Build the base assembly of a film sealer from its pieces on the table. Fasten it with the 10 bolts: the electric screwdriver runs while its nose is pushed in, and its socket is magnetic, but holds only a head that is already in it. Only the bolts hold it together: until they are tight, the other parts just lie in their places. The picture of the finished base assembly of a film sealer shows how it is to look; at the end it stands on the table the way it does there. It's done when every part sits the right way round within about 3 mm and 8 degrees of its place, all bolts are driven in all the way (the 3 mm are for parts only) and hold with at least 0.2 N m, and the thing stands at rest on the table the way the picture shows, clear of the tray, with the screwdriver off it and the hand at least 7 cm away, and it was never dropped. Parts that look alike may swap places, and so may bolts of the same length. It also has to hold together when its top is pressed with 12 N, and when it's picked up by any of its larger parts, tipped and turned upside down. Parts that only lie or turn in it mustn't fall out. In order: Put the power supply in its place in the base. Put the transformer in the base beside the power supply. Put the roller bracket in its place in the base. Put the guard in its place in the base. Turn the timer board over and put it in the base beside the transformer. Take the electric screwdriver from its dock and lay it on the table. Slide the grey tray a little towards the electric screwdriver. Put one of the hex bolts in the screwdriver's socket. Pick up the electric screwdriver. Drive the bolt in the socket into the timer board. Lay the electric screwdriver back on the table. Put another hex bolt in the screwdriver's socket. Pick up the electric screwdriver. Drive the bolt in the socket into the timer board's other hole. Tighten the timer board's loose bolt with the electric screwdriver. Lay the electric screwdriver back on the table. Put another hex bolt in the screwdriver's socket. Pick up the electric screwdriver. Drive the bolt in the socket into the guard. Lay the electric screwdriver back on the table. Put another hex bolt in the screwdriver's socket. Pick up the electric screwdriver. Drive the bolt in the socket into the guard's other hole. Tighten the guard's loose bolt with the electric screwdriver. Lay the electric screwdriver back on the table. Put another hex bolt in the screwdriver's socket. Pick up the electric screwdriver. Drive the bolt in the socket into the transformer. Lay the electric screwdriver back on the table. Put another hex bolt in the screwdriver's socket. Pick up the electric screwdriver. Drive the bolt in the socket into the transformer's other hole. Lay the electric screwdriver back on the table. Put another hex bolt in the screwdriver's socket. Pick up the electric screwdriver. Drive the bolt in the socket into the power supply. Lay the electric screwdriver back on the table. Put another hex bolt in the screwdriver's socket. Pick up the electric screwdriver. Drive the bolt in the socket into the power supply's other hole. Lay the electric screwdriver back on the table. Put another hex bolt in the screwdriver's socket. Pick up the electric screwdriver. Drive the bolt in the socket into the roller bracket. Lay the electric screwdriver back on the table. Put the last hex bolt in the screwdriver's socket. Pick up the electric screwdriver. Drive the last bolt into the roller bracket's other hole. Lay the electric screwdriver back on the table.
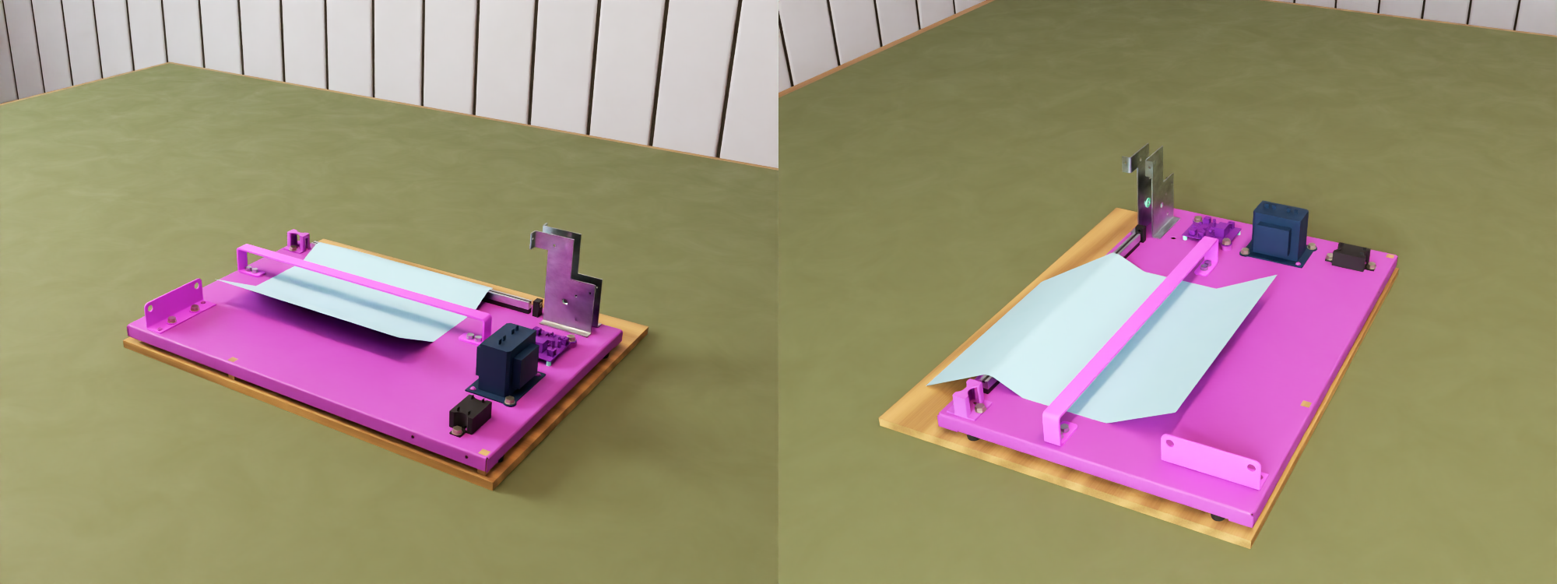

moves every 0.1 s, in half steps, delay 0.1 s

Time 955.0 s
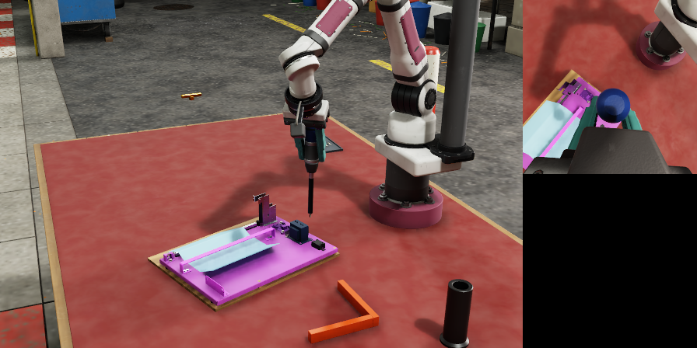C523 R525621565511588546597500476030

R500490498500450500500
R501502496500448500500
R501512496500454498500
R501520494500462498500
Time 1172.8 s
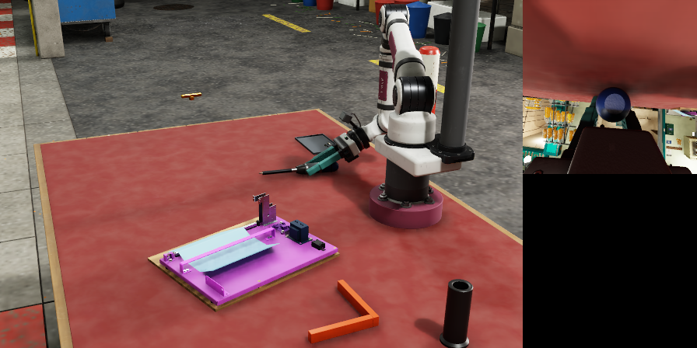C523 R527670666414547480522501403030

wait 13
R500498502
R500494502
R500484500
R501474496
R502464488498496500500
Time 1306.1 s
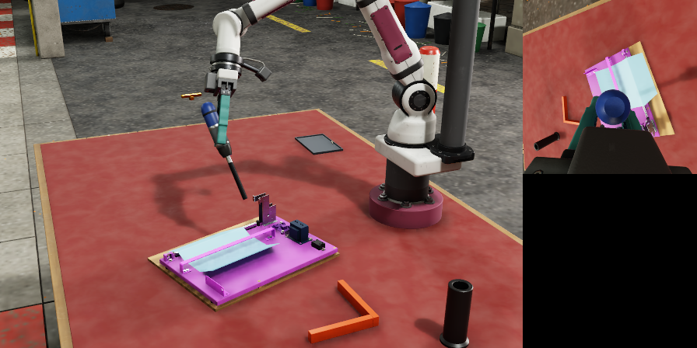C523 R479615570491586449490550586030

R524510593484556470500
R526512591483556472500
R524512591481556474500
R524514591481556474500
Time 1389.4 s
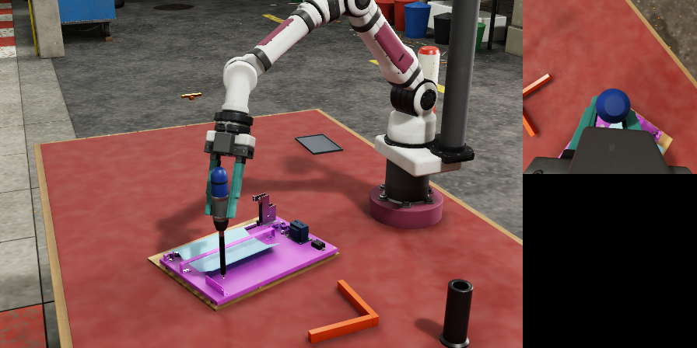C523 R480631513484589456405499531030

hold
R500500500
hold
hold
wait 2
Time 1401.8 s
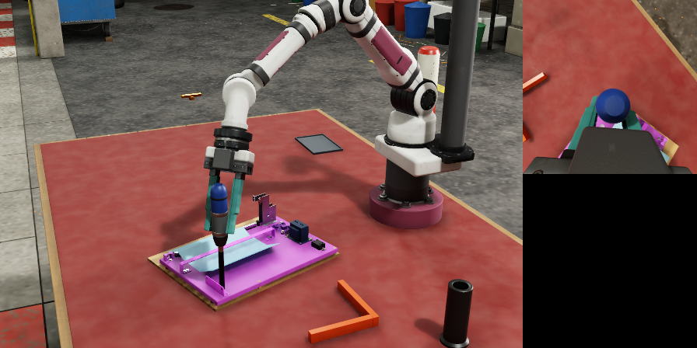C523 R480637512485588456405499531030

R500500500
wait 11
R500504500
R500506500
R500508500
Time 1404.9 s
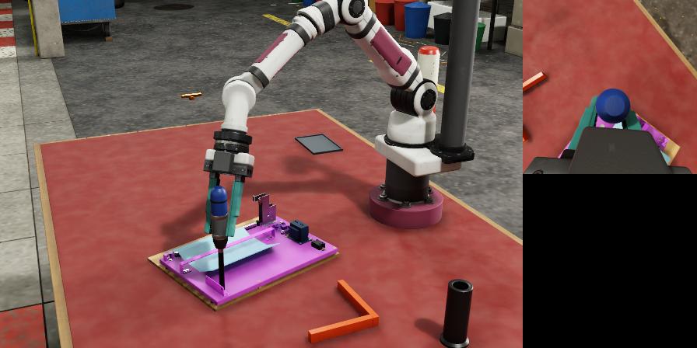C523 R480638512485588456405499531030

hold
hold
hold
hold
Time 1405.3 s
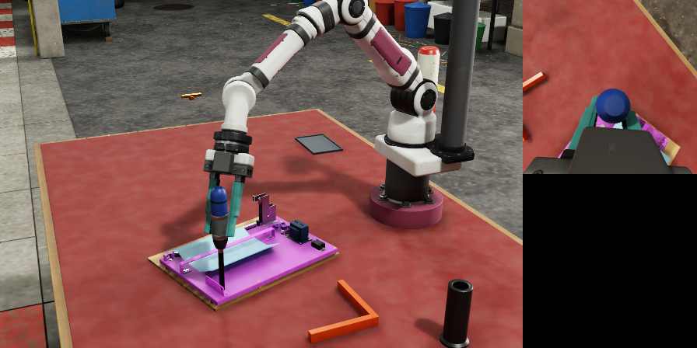C523 R480638512485588456405499531030

hold
hold
hold
hold
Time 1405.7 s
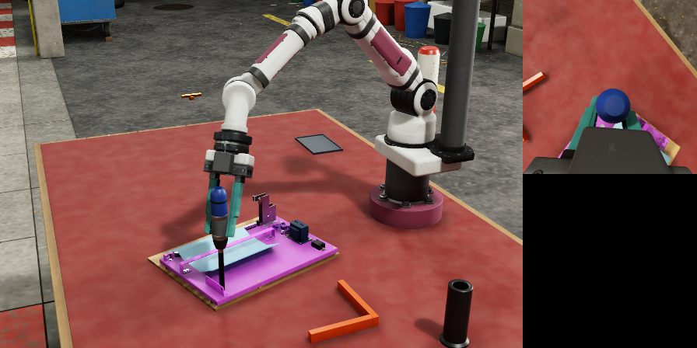C523 R480638512485588456405499531030

R500510500
hold
hold
hold
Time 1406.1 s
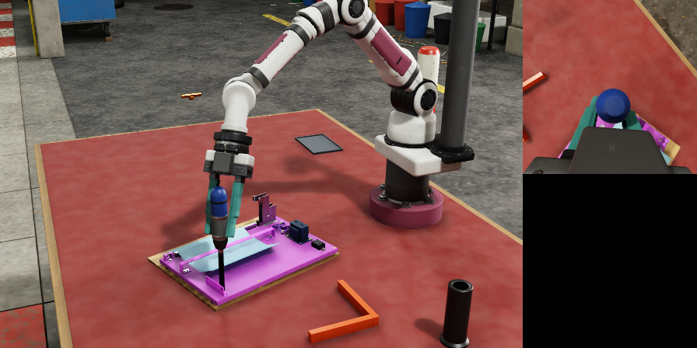C523 R480638512485588456405499531030

hold
hold
hold
hold
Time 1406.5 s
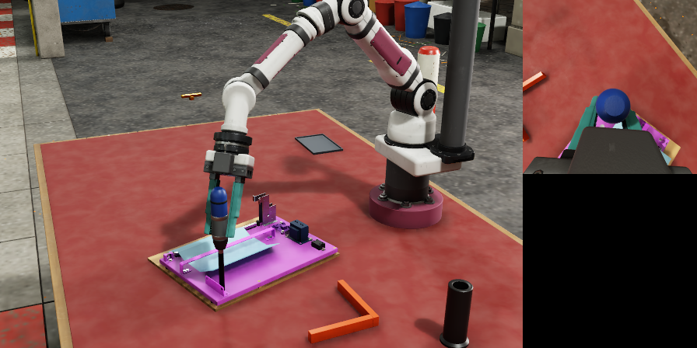C523 R480638512485588456405499531030

hold
hold
R500510500
hold
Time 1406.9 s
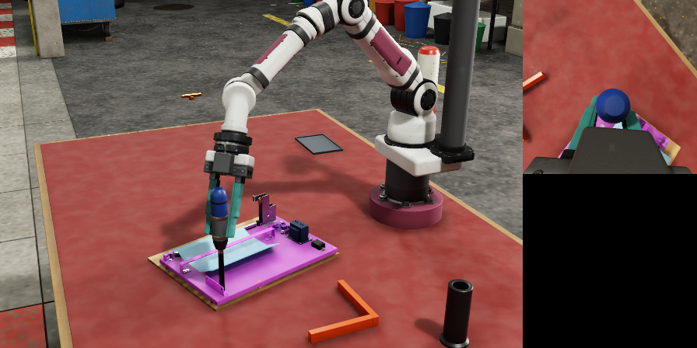C523 R480638512485588456405499530030

R500508500
hold
hold
hold
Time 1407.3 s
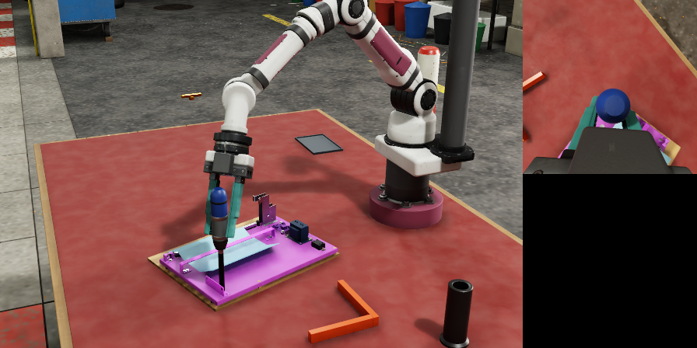C523 R480638512485588456405499531030

hold
hold
hold
hold
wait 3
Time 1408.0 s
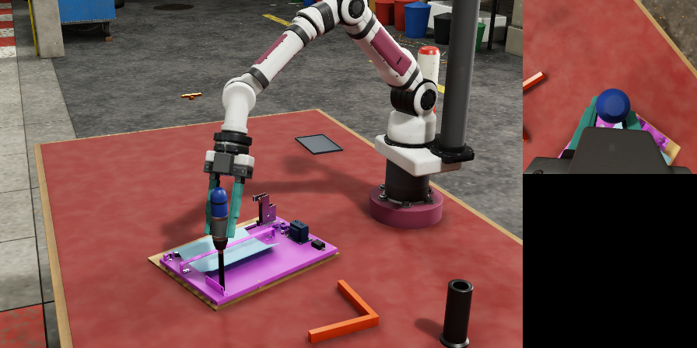C523 R480638512485588456405499531030

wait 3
R500506500500498500500
R500502500500496500500
R500500498502494500500
R500500498502492500500
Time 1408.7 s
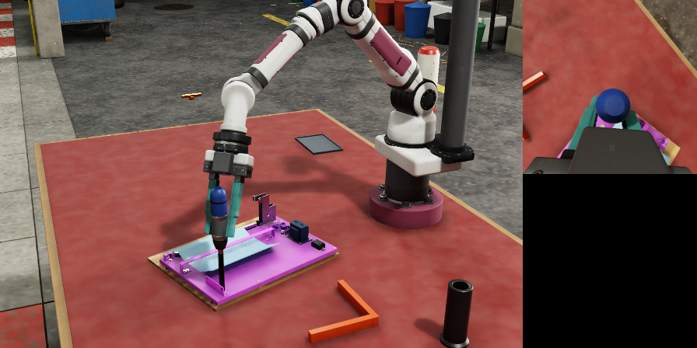C523 R480638512486588455404499529030

R500500498
hold
R500500500
R500498500
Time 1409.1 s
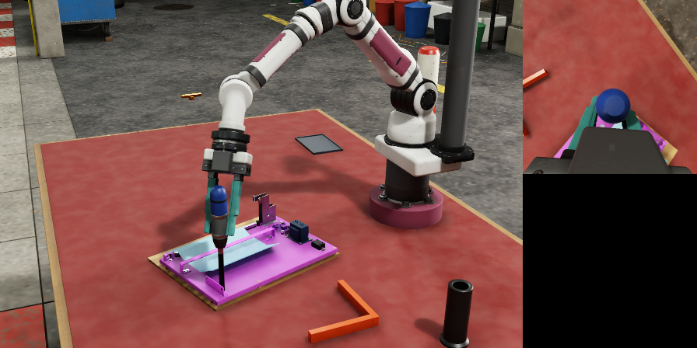C523 R480637512487589456403499526030

R500494500
R500492500
R500490500
hold
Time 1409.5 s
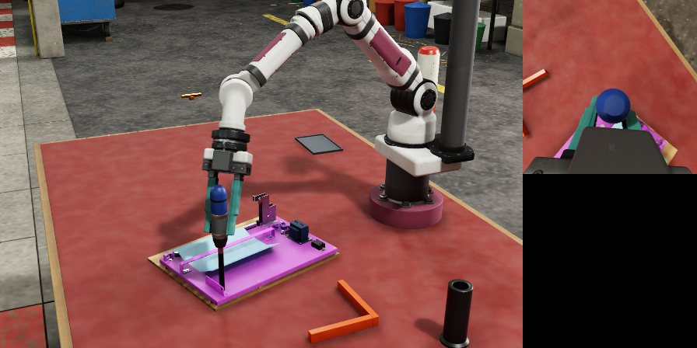C523 R480637512487589456404499526030

hold
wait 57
R500496500
R500492502
R502484502
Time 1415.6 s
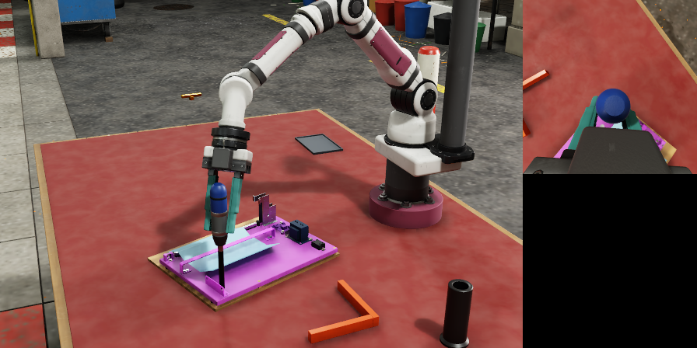C523 R480635512487589456403499526030

R502474502
R500466508
R498462518500502500500
R499464535500506500500
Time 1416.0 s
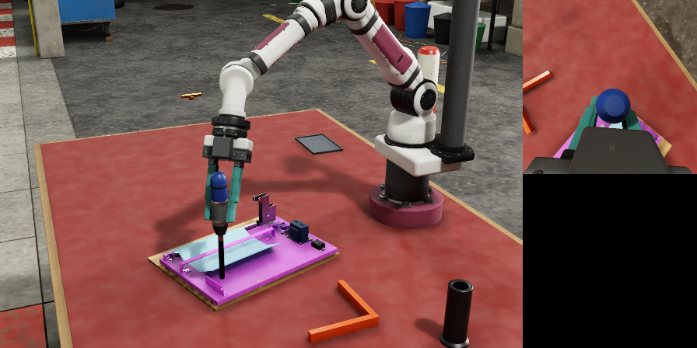C523 R480629514486589456404499527030

R498470551500508500500
R496478571500510500500
R495484585500514500500
R496486597500516500500
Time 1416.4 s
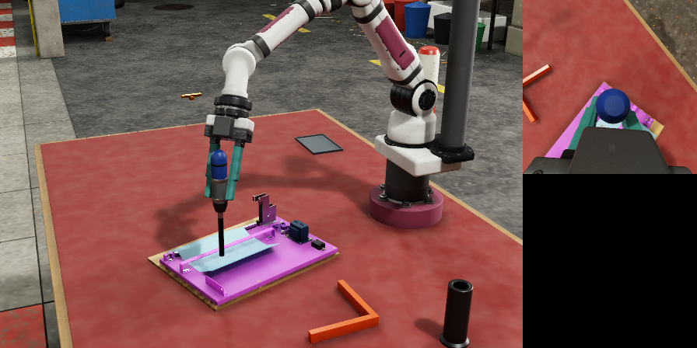C523 R479624528483588456406498534030

R499488602500516498500
R503492603502516498500
R506496599502516498500
R508498600502518498500
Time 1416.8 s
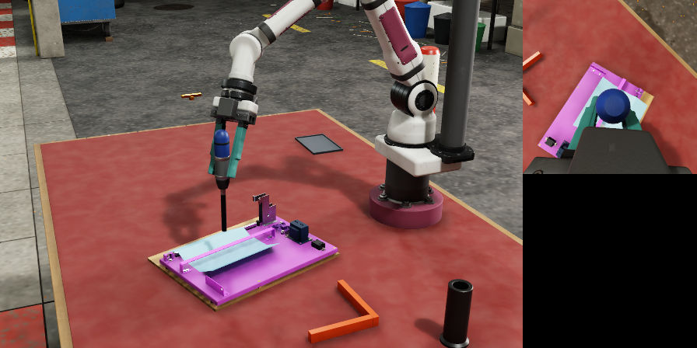C523 R480622552477588458411499546030

R510496598502518498500
R511498596502516498500
R511500596502516500500
R514504599502518500500
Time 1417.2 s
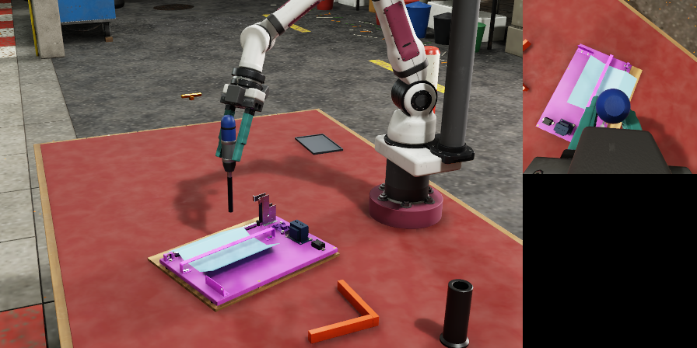C523 R482622569473588461417499556030

R518506600500518498500
R521508598500518498500
R520508592502518498500
R519508577502514498500
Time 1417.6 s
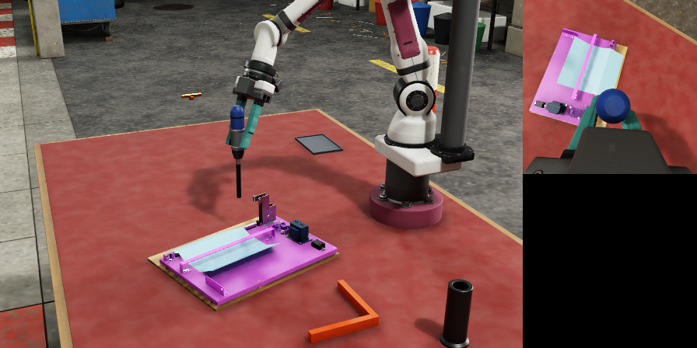C523 R486623590468588464425500566030

R516508561502510498500
R510508539502508498500
R507508524502506498500
hold
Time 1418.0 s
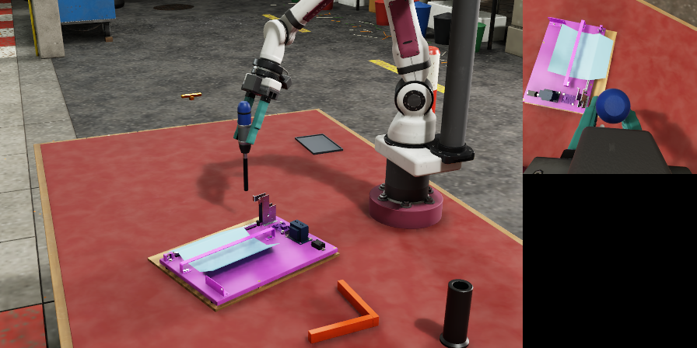C523 R489625599467589467429500571030

R501500504
hold
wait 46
R501502504498504500500
R502504509495510497500
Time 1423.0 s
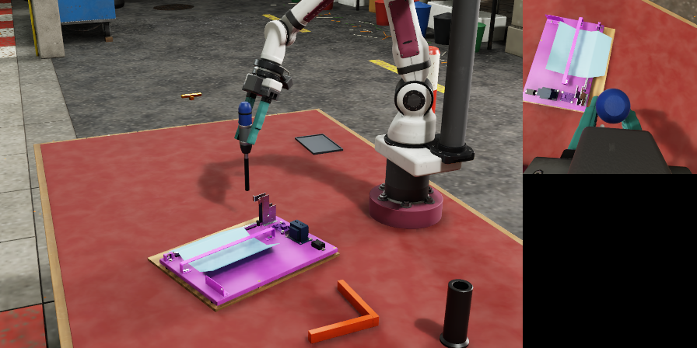C523 R489625599467589468429500571030

R503508515491518492500
R506510522488524487500
R508514530483534482500
R511518535480542479500
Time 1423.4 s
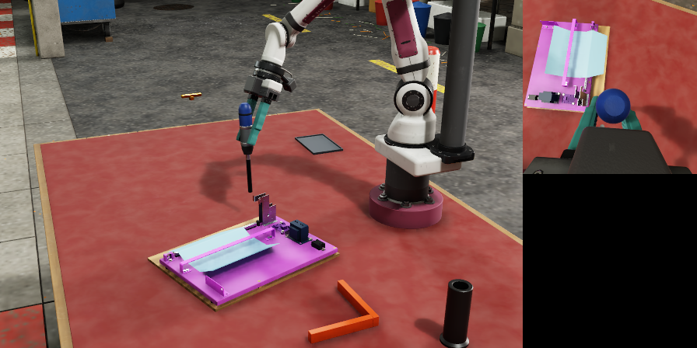C523 R490627603468588465441510580030

R514520540478548477500
R516520542476550477500
R516520542476550477500
R518520542476550477500
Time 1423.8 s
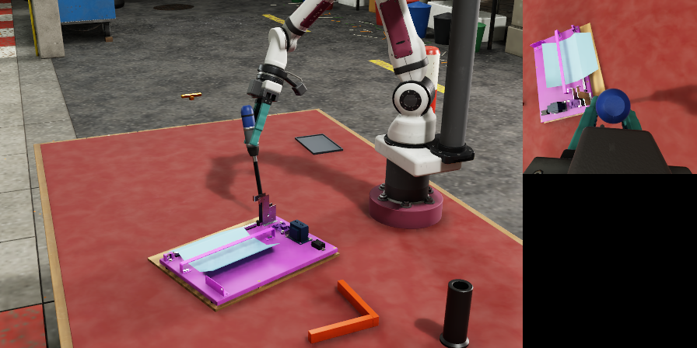C523 R493632612470587461475533591030

R518522542474550478500
R518524542474550478500
R518524542474550478500
R518522542474550478500
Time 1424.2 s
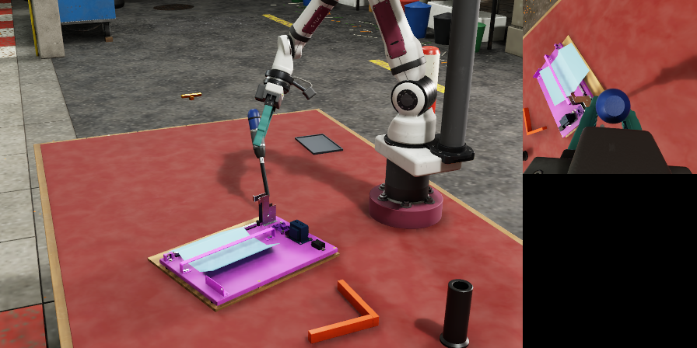C523 R496637621468583455515551585030

R518522542473550480500
R516520542473550480500
R518520541471550482500
R518520541471548482500
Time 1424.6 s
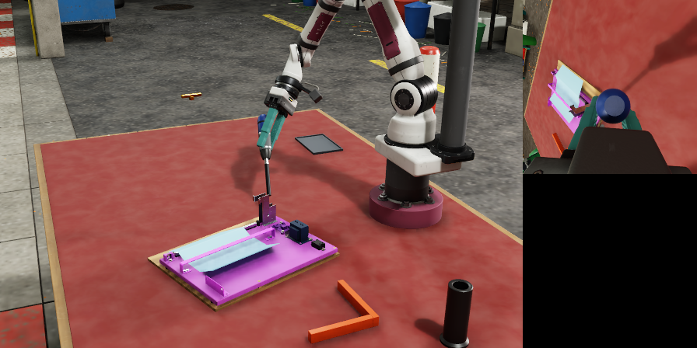C523 R501642631461577450554563556030

R521522539471548482500
R523522537471548484500
R525522538469550483500
R525522538469550483500
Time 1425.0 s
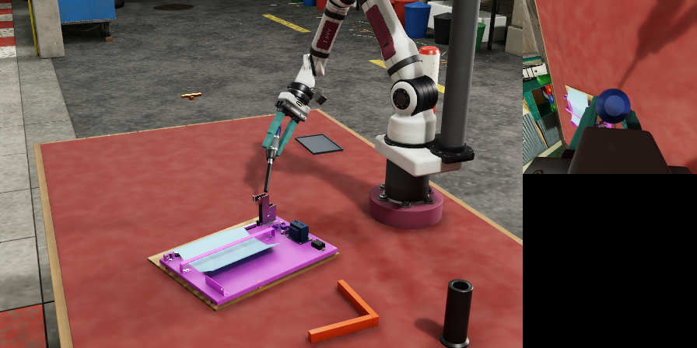C523 R505646638453572449573564523030

R524522540468548485500
R523520539468548487500
R523520539466548487500
R523524537466548487500
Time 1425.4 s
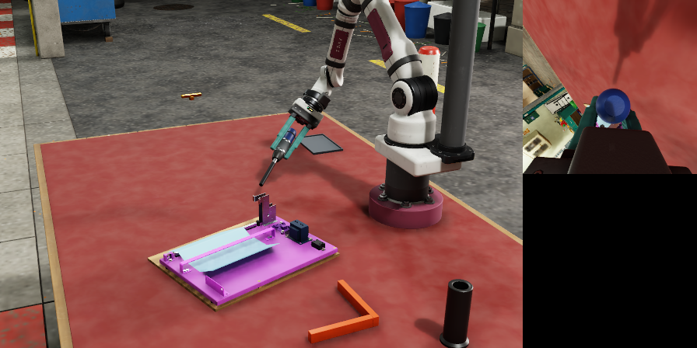C523 R510651646441565451580556479030

R525524538466548489500
R527524536465548491500
R527522536465548491500
R527522536465548493500
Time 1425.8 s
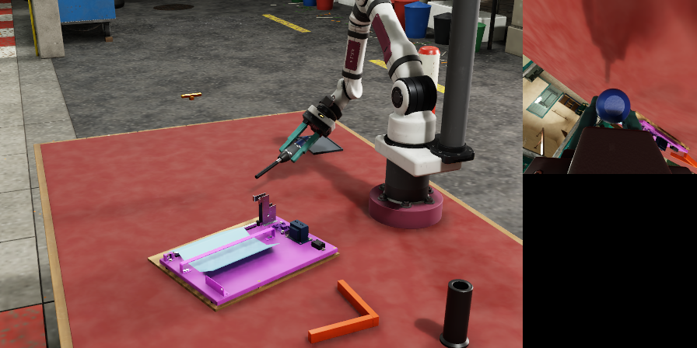C523 R515656655429557458568540439030

R528522534465546493500
R526520532462546494500
R523520529466542495500
R521524525472536498500
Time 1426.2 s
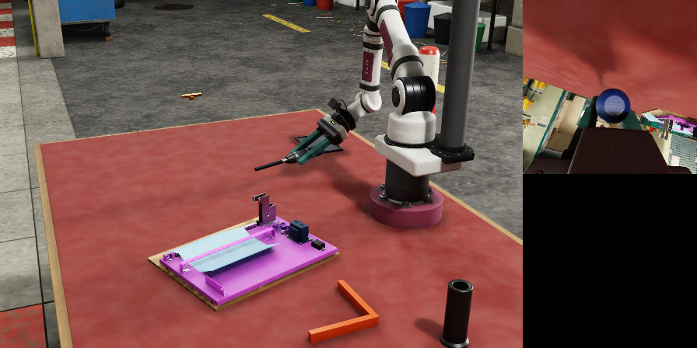C523 R521661662419550470543516411030

R519528518478528498500
R514528511484522499500
R509526506490514498500
R506524501494506499500
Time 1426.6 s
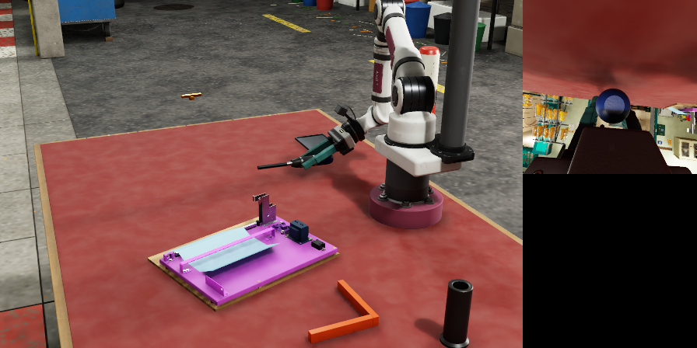C523 R524667665414547479525502403030

R504520501
R502514500
R502508502
R500504502
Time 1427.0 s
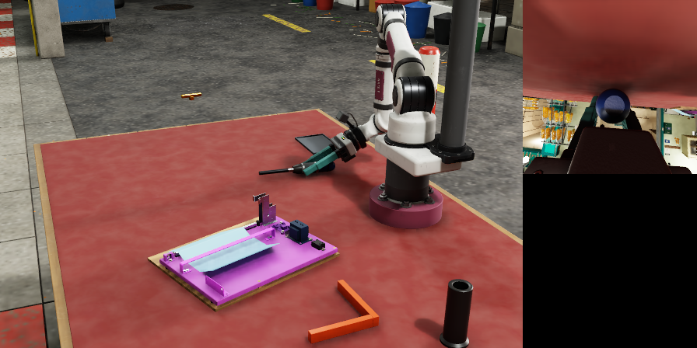C523 R525671666414547479524500403030

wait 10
R500504500502500500514
R500504500502500500503
hold
hold
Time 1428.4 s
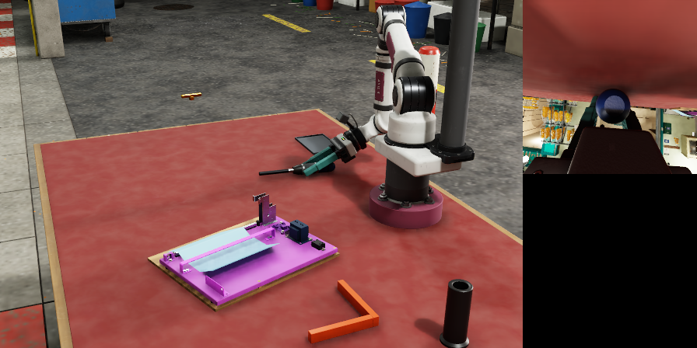C523 R525671666414546479524501403030

hold
hold
R498502500500500500500
hold
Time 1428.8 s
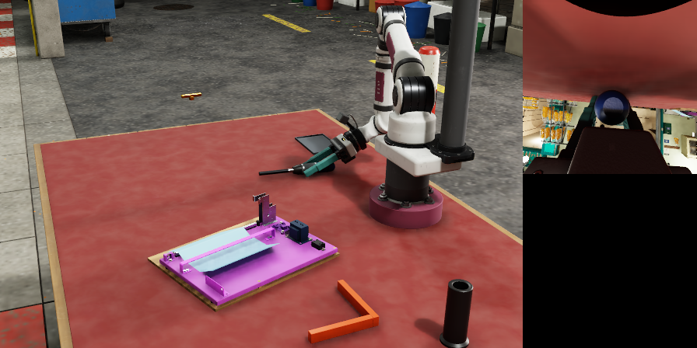C523 R525671666414546479524501403033

hold
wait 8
R500500500500500500509
R500498500
R500492498
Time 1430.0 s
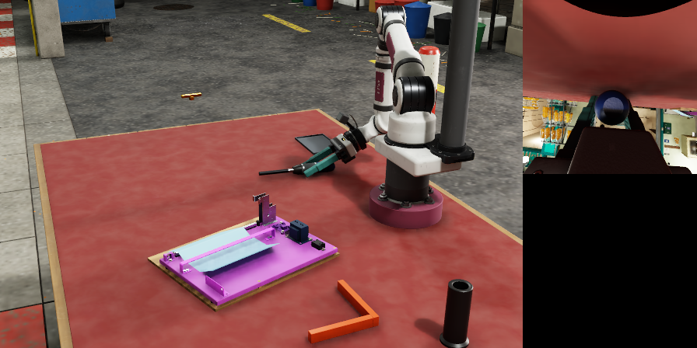C523 R525671666414546479524500403042

R500484498
R500476498500500500511
R500468500
R500460500500500500507
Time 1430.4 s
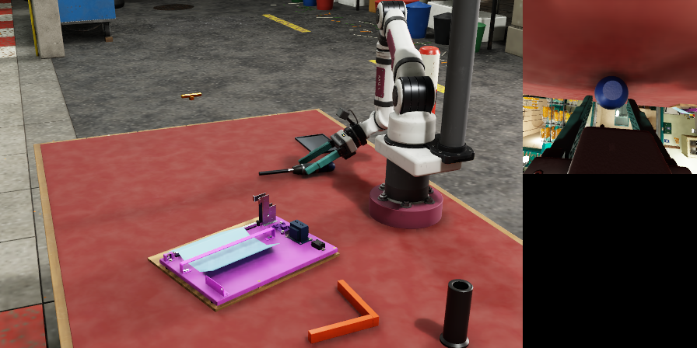C523 R525666666414547479524500403053

R500454500
R500454500
R498458502
R498468502
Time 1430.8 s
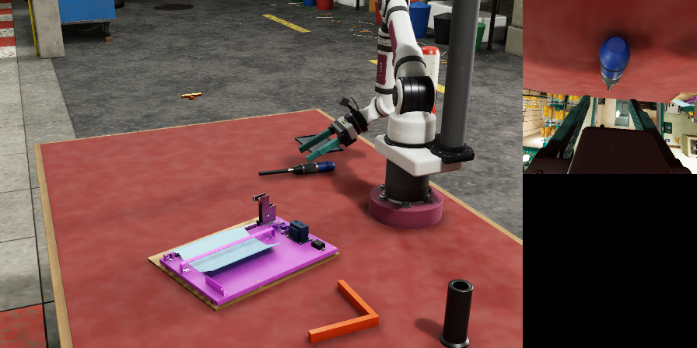C523 R525657666414547479524501403060

R500478500
R500488500
R500494500
hold
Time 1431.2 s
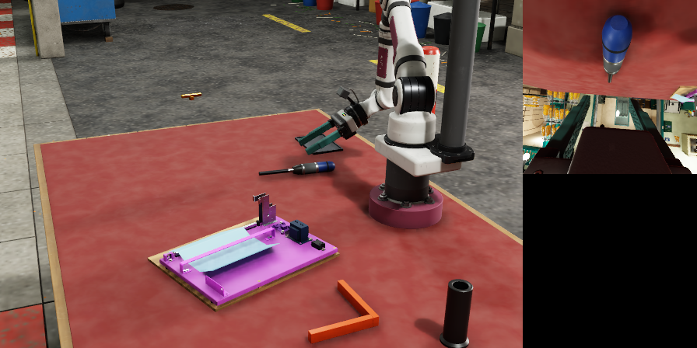C523 R525653666414547479524500403060

hold
hold
hold
hold
